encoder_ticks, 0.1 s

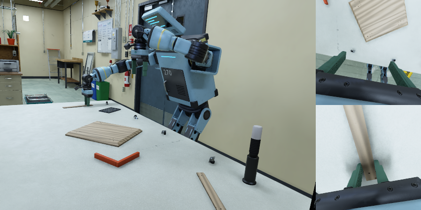R joints 87 48 -84 51 -95 70 -5, 564 -497 12, 0 0 -100, 13 -99 0, 30. L joints 118 43 -78 98 97 -105 56, 499 231 332, -1 0 -100, 0 -100 0, 110. Torso joints 447. Base. Camera 1092 1323 419, -54 -81 -20, -84 54 6
3042,2598,1094,2627,969,2849,1993,30,3387,2543,1159,3165,3150,853,2686,110,447,0,0,2048

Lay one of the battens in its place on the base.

3043,2599,1093,2632,968,2850,1998,20,3388,2542,1160,3164,3150,852,2687,110,447,0,0,2048
